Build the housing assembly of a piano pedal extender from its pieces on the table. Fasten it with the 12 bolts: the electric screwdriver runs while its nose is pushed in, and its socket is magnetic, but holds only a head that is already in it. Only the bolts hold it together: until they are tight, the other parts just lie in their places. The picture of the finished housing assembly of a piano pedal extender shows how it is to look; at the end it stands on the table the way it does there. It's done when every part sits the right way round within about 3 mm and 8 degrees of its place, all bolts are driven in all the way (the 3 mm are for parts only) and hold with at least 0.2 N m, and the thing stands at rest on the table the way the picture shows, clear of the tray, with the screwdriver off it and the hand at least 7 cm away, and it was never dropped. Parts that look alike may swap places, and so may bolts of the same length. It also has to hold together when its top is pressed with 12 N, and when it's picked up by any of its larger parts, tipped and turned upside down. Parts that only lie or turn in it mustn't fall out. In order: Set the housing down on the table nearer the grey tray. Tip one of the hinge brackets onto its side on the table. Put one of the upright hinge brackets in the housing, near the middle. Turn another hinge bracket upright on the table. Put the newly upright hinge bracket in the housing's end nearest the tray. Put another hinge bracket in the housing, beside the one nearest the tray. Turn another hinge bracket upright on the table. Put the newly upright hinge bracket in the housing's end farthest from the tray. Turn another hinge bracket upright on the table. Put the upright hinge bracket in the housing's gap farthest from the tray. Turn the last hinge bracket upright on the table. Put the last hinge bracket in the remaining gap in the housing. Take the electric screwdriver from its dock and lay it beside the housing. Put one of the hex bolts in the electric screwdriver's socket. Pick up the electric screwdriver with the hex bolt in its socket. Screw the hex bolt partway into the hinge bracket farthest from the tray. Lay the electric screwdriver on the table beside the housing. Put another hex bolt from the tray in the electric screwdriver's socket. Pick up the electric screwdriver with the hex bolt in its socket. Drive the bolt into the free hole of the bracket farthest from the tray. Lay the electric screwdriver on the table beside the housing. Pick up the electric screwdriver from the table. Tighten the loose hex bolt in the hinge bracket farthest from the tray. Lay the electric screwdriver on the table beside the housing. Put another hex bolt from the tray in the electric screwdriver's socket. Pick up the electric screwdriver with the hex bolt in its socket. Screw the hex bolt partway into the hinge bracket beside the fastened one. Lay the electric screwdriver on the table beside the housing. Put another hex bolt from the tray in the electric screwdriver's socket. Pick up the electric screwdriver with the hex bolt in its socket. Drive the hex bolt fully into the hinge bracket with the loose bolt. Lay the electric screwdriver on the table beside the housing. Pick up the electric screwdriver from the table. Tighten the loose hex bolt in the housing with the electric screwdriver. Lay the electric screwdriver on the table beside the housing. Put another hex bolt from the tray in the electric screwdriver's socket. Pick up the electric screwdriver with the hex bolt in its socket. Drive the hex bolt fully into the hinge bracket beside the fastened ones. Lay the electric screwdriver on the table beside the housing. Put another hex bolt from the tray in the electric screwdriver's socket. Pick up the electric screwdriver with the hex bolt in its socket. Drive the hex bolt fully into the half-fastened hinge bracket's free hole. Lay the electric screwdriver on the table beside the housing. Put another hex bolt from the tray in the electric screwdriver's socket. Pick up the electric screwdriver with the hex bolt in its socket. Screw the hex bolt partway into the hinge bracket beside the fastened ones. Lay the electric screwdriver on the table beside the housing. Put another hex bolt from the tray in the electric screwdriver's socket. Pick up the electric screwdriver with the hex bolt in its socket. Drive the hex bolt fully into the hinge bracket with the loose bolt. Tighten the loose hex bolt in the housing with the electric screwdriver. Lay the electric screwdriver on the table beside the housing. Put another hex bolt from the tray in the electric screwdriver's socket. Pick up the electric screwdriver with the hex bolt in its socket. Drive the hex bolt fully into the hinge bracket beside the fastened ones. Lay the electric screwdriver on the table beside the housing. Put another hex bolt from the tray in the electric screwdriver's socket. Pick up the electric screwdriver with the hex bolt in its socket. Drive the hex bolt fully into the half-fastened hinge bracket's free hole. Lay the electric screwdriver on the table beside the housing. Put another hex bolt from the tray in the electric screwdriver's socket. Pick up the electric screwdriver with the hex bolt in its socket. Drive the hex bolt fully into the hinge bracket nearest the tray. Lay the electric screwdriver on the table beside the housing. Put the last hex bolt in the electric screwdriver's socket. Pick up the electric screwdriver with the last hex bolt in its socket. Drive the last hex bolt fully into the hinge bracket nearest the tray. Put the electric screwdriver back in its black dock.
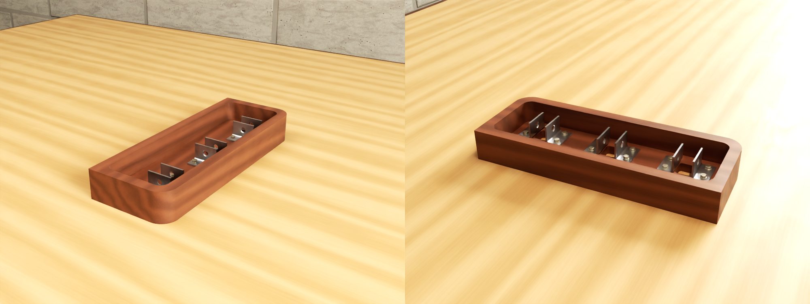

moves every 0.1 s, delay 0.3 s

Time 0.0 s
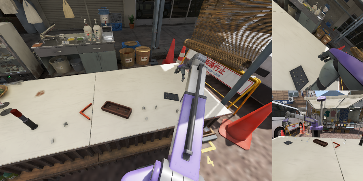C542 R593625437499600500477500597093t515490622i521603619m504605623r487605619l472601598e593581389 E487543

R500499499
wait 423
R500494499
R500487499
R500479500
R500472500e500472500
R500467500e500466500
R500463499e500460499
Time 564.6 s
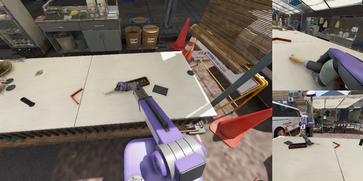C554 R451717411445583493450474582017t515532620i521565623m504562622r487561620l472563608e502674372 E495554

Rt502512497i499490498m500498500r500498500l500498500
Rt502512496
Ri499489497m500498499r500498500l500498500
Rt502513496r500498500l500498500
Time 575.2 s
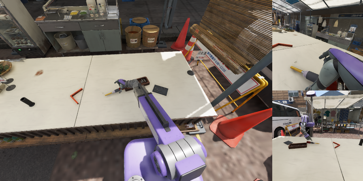C554 R453702405446584492451477584063t515491622i516602619m506537587r491532579l481532571e503660365 E495554

R451511500509469482500t500511489i500489489
R453513499511468483500t500510487i501489484
R455515499513468484500t501510489i502490488
R459519499513470486500t501509492i501490493
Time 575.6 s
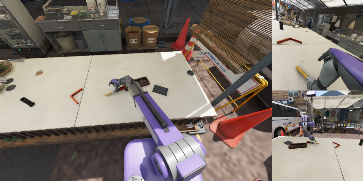C554 R438705406464592484428483567045t515504621i515590621m506537587r491531579l482532571e488658375 E495554

R465522499512474489500t501510495i501490498
R476524500509481493500t501510496i501490499
R486524499507487496500t501511498i501490499
R495517499504493498500t501510499i502490499
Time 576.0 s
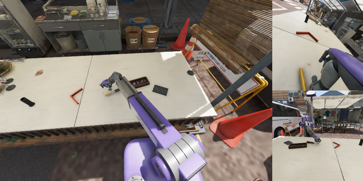C554 R422712406490599490405494530025t516517607i517576606m506537587r491531579l482532571e466658385 E495554

R499508499t501508500i501495500
Rt500506500i500496499
Rt500498500i500498499
Rt500500498i501492496m500499497r500499497l501500498
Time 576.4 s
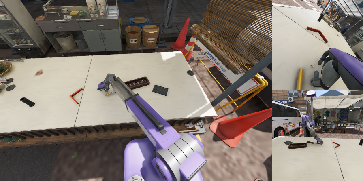C554 R415721406499600499401499510006t517529604i518564605m507537587r491531579l482532571e457664387 E495554

Rt501508495i503486492m500498496r500499496l501499496
Rt501513493i503486491m500498496r500499496l502499496
Rt500499502i499506503m500501502r500501501l500501502
Rt500497503i498510506l500501502
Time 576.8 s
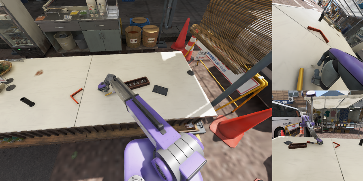C554 R415722406499600499400499510001t518532604i519559603m507536586r491531578l482532570e457664387 E495554

hold
Rl500500502
hold
hold
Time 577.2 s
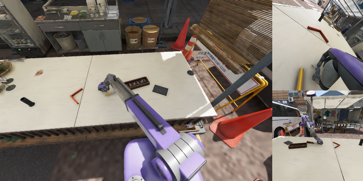C554 R415722406499600499400499510000t518537603i519556602m507536585r491531577l482532569e457664387 E495554

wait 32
R501499498
R499500494500501500500
R498501491500502500500
R497502489500503500500
R498502490
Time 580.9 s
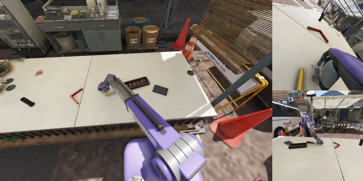C554 R415722406499600499400499510000t518536603i519559604m507537587r491532578l482532570e457664387 E495554

R499504493
R500505496
R500505499
R500504499
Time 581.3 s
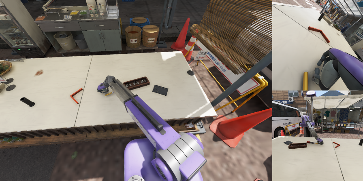C554 R414723403499600499401499513000t518536603i519559604m507537587r491532578l482532570e456665383 E495554

hold
R501500499
hold
hold
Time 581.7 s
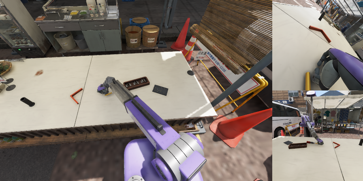C554 R414725402499600499401499513000t518536603i519559604m507537587r491532578l482532570e456667383 E495554

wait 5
R501500500
hold
hold
Rt499500501
hold
hold
Ri500501501
hold
hold
Rt500499500i499501501
hold
hold
hold
Ri499502501
R501499499
R501498499
R500498500
R499498501
R499499501
R500501500
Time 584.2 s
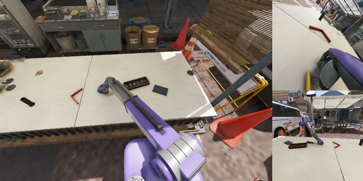C554 R414725402499600499401499513000t518535604i519561604m507537587r491532578l482532570e456667383 E495554

Rt500501500i500499500
Rt500503499i500497499m500499499r500499498l501500499
Rt501506497i501494497m500498496r500499496l501500497
Rt501506497i501494497l502499496
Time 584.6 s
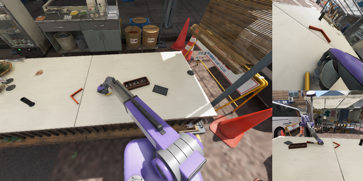C554 R413725403499600499401499513000t518535604i519561604m507537587r491532578l482532570e455667383 E495554

Rt501505497i501495497m500498496r500499496l502499496
Rt500496502i500501502m500501503r500500502l500501503
Rt499498503i500499502
Rt499497502i500500501
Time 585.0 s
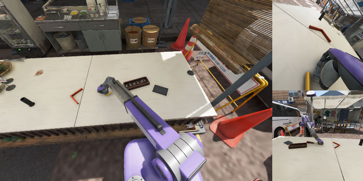C554 R413726403499600499401499513000t518541601i520555602m507535583r491531575l483531567e455668383 E495554

Rt500502499i501496498m500500499r500500498l501500500
Rt500506497i501494496m500498496r500499496l501499496
R501500500l502499496
Rm500498496r500499496l502499496
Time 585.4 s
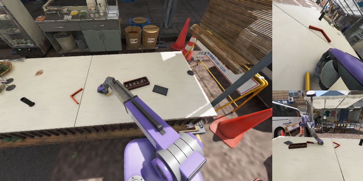C554 R413725403499600499401499513000t518539603i520555603m507536586r491531578l482532570e455668383 E495554

Rt501505498i501496498m500498496r500499496l502500496
Rm500499496r500499496l501499496
Rm500499496r500499496l501499496
R501500499t500505498i500495497m500499496r500499496l500500497
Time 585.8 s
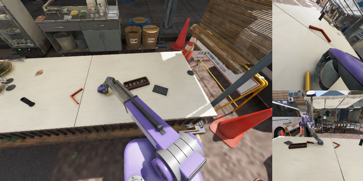C554 R413726403499600499401499513000t518541603i520553602m507534582r492530574l483531565e455668383 E495554

Rm500499496r500499496
Ri501495497m500499496r500499496l500500498
Rm500499496r500499496l500500498
Rm500500497r500500496l500501498
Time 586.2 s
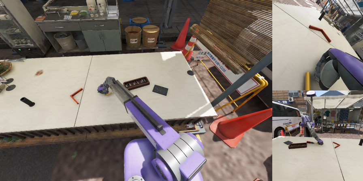C554 R413726403499600499401499513000t518541603i520553602m507532577r492529570l484530560e455668383 E495554

Rt501504498i501496498r500500498l500501499
R501499500t500501499i500499499m500500501r500500501l500500501
R501498500t500499500i500501500m500500502r500500502
hold
R500497499t500498500
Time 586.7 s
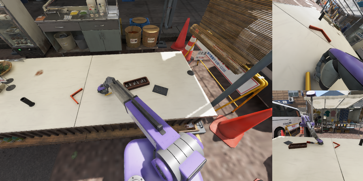C554 R413726403499600499401499513000t518542603i520553602m507532572r492528566l483531557e455668383 E495554

R500497499t500496502i499505502m500501503r500500503l500500502
Rt500494502i499506502m500500505r500500504l500501505
R500500500t500496502m499503509r499502508l500500509
R500501500t499500500i500501500r499503507l500501509
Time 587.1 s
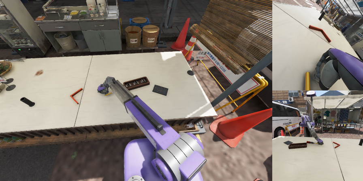C554 R413725403499600499401499513000t518540603i520554602m507532574r492528568l483530558e455668383 E495554

Rt500502500m500502504r500501503l500500505
Rm500503505r500502503l499502505
Rt500505500i500496499m500502504
hold
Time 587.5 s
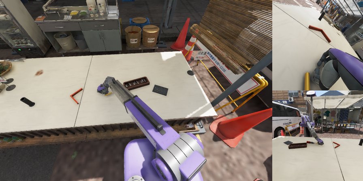C554 R413725403499600499401499513000t518537604i519559604m506534582r491530576l483531567e455667383 E495554

R501501499i500496499
Ri500497499
hold
R500501500t500501501i500498500
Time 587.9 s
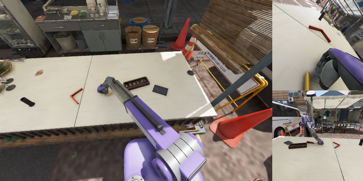C554 R413725403499600499401499513000t517541604i519555603m506536586r491532579l482532570e455668383 E495554

Rt500502501
hold
Rt500498500
Rt501500499i501497498m500500499r500499498l501500500
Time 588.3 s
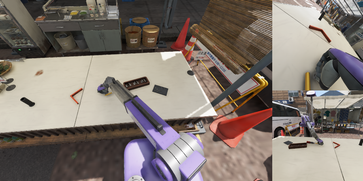C554 R413725403499600499401499513000t517542603i520554603m506536586r491532579l482532570e455668383 E495554

Rt501501498i501496497m500499496r500499496l501499497
Rm500498496l501499496
R501500499t500501500i500499499m500499499r500500499l500500499
R501498499t500500501i500501501m500501502r500501502l500501502
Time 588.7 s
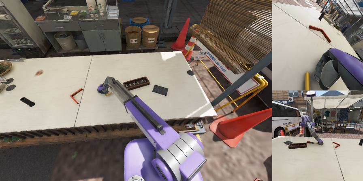C554 R413726403499600499401499513000t517541603i520553602m506536586r491532578l482532570e455668383 E495554

R501497499m500501503
Rt500499501i500501501
R501497499t500497501i499503501l500500501
Rt500494500i499507501l500500501
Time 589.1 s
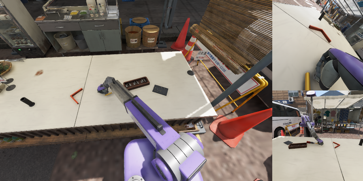C554 R413726403499600499401499513000t517541603i520553602m506535585r491532577l482532568e455668383 E495554

Rt500495500i499506501m500501501r500499500
R500501500l500500501
Rt500501501i499500500
Ri500499500
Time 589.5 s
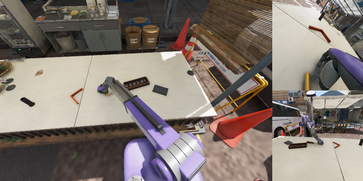C554 R413725402499600499401499513000t517537603i519557604m506536586r491532578l482532570e455667383 E495554

Rt500503501i500497500
Rt500505500i500496499
Ri501496499
R501501499i501496499
hold
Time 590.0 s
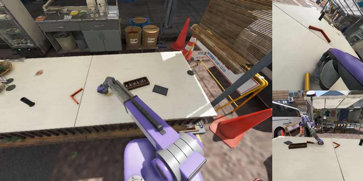C554 R413725403499600499401499513000t517537604i519558604m506537587r491531579l482532570e455668383 E495554

Rt500501500
R501501500t501502501
hold
hold
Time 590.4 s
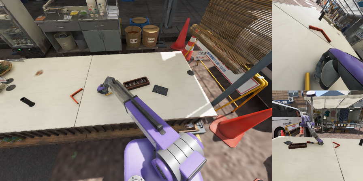C554 R413725403499600499401499513000t517541603i520554603m506537587r491531579l482532570e455668383 E495554

Rt500498500i500499499
Rt500500499i500497498m500499498r500500498l501500499
Rt501503497i501495496m500498496r500499496l501499496
R500499499t501504498i501495497m500498496l502499496
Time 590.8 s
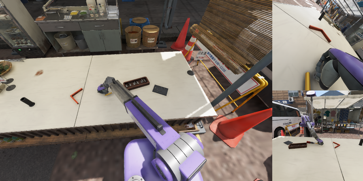C554 R413725403499600499401499513000t518542603i520553603m506537587r491531579l482532570e455668383 E495554

R500496499m500498496r500499496l502499496
R501492500t500503499i500496498m500498496r500499496l502500496
R503489503m500498496r500499496l501499496
R504488505t500502499m500499496r500499496l501499496
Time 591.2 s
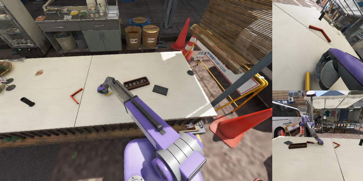C554 R413726403499600499401499513000t518541602i520552602m506535584r492531576l483531567e455668383 E495554

R505489507i501497498m500499496r500499496l500500497
R505491507m500499496r500499496
R504494505m500499496r500499496
Rt500503499m500500497r500500497
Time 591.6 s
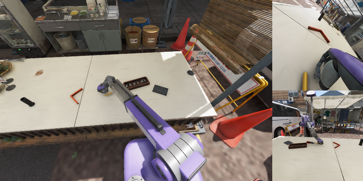C554 R414723404499600499401499513000t518541603i520552602m507533579r492529572l484530562e456665384 E495554

hold
hold
Rr500501498
hold
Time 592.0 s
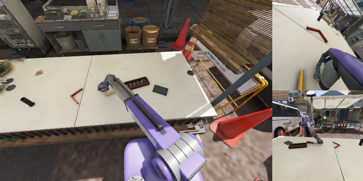C554 R415721406499600499401499513000t518541603i520552602m507532574r492529568l483531560e456663386 E495554

R501498498500503500500m500500501l500500501
R502497494501509500500
R503496489502518501500
R504496484503526501500
R504497483503533501500
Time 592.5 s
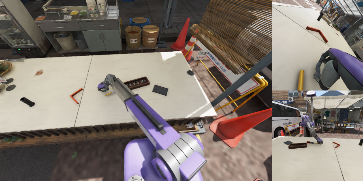C554 R415721406499600499401499514000t518541603i520552603m507532574r492529568l483531559e457663385 E495554

R504498484504537501500
R504498485504538501500
R503499485504538500500
R502500485504538500500
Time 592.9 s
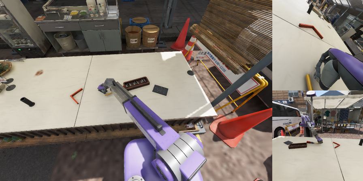C554 R416720401499600501410498543000t517542603i521551602m507532575r492530567l483531560e457663372 E495554

R500502486505536499500
R500503487505531499500
R501504490504524499500
R502505493502517499500
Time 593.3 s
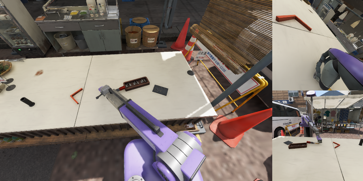C554 R417720396501600505442496581000t517542603i521551602m507532575r492530567l483531560e452663355 E495554

R501504496501509499500
hold
hold
hold
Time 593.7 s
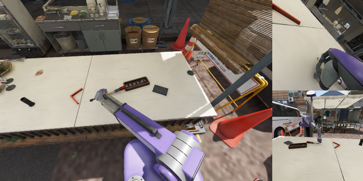C554 R418722392504599509472492596000t517542603i521551602m507532575r492530567l483531560e445665345 E495554

hold
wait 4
R503495500
R505490501
R510487502
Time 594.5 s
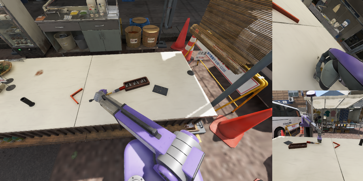C554 R418723392505599509474492596000t517542603i521551602m507532575r492530567l483531560e443666345 E495554

R517488503
R522491505
R524495506
R518498505
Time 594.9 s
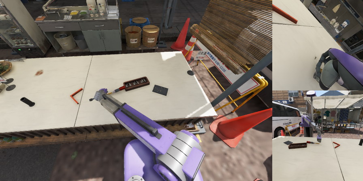C554 R420720392505599509474492596000t517542603i521551602m507532575r492530567l483531560e445664345 E495554

R510499502
hold
hold
hold
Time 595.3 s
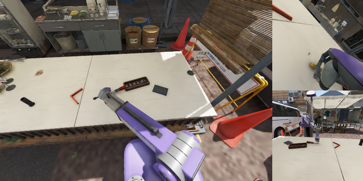C554 R427718394505599509474492596000t517542603i521551602m507532575r492530567l483531560e452662346 E495554

hold
R501499500
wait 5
R498499499
R488500498
R477502497
R474504496
R479507497
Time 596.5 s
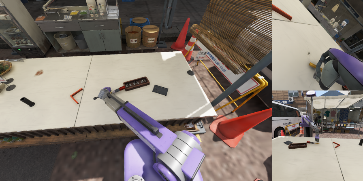C554 R427718394505599509474492596000t517542603i521551602m507532575r492530567l483531560e452662346 E495554

R488512499
R497515503500499500500
R502513504
R504507504
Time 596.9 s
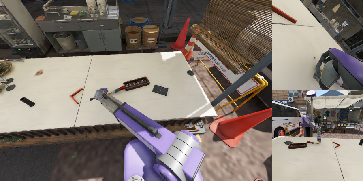C554 R419720393505599509474492596000t517542603i521551602m507532575r492530567l483531560e444663346 E495554

R503502502
hold
hold
hold
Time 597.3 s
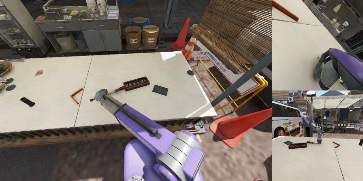C554 R418725394506599509474492596000t517542603i521551602m507532575r492530567l483531560e443668347 E495554

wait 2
R502499500
R503499500
R503499500
R503499501
hold
